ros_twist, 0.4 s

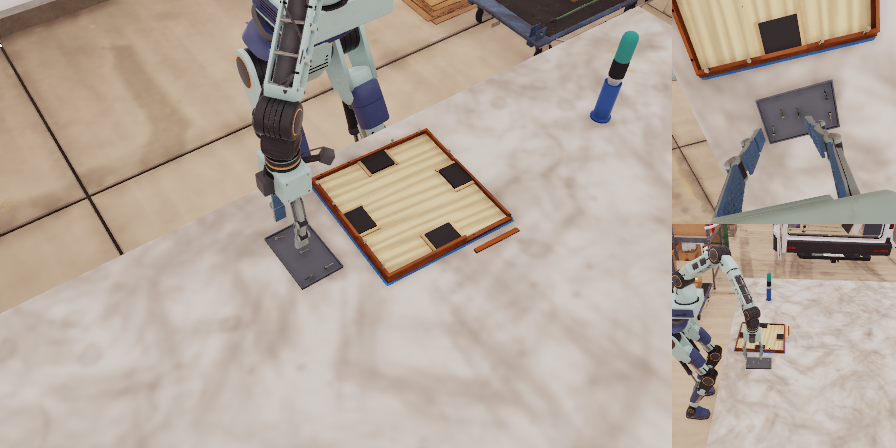R 462 -356 64, 0 0 -100, 100 -1 0, 70. Base. Camera 1214 -738 1099, -53 34 -78, 56 83 -1

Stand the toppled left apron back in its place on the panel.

twist: {linear: {x: 0.000, y: 0.000, z: 0.010}, angular: {x: 0.00, y: 0.00, z: 0.00}}
gripper: {position: 0.070}
cmd_vel: {linear: {x: 0.000, y: 0.000}, angular: {z: 0.000}}
